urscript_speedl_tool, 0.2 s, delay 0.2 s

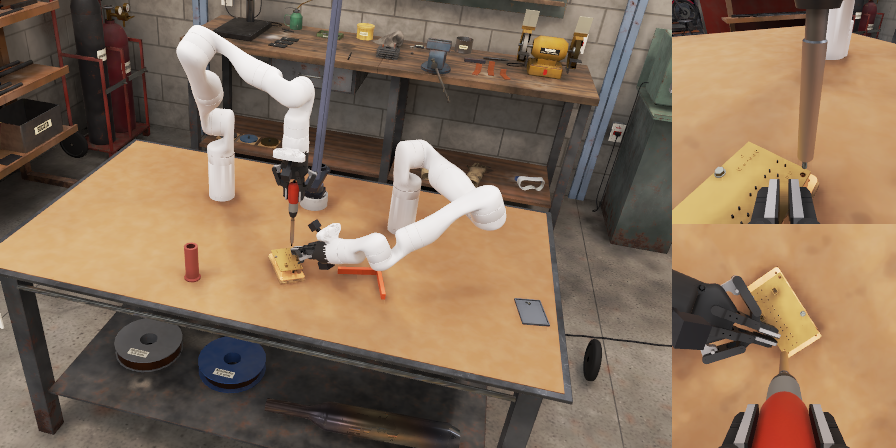R -58 887 1614, 1 100 1, -97 0 24, 34. L -34 1066 1576, -71 42 57, 63 0 78, 6. Camera 1125, 4 52 85, 100 -8 0

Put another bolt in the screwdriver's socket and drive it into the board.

speedl(in_tool([0.000, 0.000, 0.000, 0.00, 0.00, 0.00]), a=5) # right
rq_move(254) # right
speedl(in_tool([-0.003, 0.000, -0.003, 0.00, 0.00, 0.00]), a=5) # left
rq_move(231) # left
